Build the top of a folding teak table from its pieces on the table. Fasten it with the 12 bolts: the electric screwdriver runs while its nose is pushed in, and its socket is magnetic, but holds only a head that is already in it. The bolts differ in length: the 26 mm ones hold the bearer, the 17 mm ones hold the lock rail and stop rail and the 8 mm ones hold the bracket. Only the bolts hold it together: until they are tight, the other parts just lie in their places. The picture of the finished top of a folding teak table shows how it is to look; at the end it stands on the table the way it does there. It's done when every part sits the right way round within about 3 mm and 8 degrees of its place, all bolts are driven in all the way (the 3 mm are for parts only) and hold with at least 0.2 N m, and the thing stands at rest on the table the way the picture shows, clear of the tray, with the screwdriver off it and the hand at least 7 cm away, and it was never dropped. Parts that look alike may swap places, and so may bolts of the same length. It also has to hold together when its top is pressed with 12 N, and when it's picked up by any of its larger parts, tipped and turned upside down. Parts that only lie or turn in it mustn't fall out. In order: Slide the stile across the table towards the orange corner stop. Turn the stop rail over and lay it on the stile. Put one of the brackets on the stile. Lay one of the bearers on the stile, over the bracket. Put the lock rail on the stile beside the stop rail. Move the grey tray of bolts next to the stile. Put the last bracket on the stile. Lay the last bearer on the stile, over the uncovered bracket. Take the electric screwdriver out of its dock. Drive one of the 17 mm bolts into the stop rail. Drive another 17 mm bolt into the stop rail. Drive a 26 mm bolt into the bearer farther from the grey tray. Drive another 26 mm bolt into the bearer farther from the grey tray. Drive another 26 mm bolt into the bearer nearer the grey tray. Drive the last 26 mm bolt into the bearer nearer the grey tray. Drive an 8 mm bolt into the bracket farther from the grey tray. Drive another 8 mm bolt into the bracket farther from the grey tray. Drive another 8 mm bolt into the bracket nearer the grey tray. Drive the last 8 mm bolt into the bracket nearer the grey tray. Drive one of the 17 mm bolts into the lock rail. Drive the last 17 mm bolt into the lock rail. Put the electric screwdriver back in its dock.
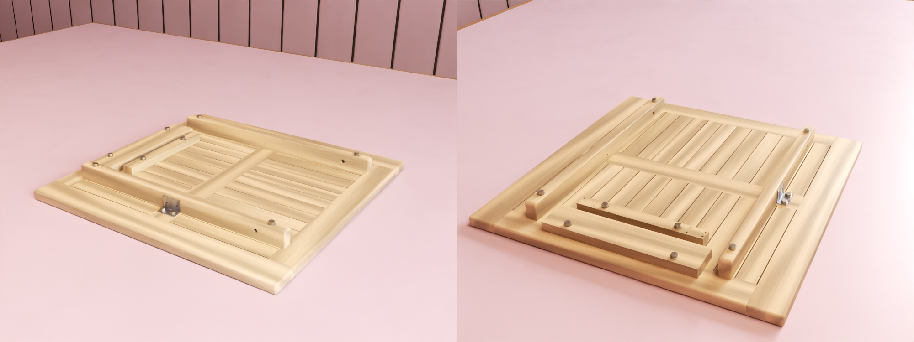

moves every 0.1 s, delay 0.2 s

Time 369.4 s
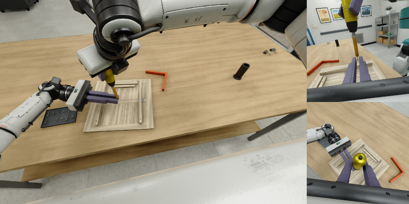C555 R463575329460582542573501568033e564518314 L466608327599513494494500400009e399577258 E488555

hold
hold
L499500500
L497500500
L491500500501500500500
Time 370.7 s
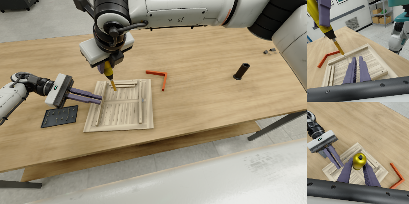C555 R457579344461582542573501568033e560522315 L445610328592539495485524404009e392570257 E488555

R482511545 L464510500517511520500
R483510544 L463509500516512520500
R484509540 L461508501515513520500
R487511532501501501500 L461507501514514520500
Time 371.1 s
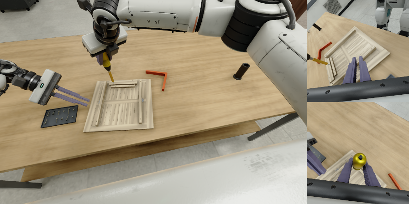C555 R449585364461582542574501567033e549528315 L429615327575566496461539417009e387563255 E488555

R493513520 L461507500513515520500
R497514510 L460507499511516520500
R500511504 L459506499510517520500
R501507501 L459506499508518520500
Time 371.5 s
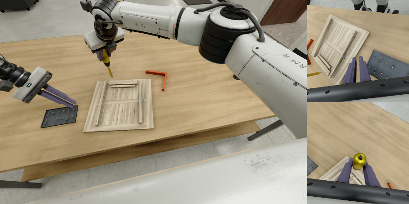C555 R445591375461581543574501567033e538533312 L412618328551586498432539437009e383557253 E488555

R501502500 L460506501507518521500
L462505502506518521500
L463505501505518520500
L469508501503515517500
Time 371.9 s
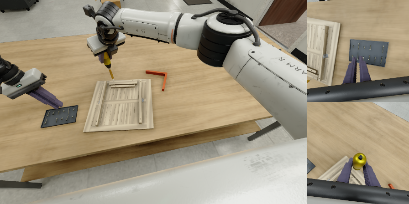C555 R445594376460581543574501567033e538535312 L396621328526596498412523460009e381552252 E488555

L479514500501510512500
L489516500501506507500
L495515499
L498511498
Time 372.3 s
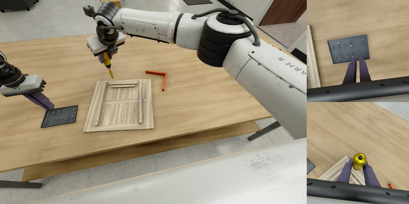C555 R445594376461581543574501567033e538535312 L382626328501600500402501482009e380551252 E488555

L500505499
hold
hold
hold
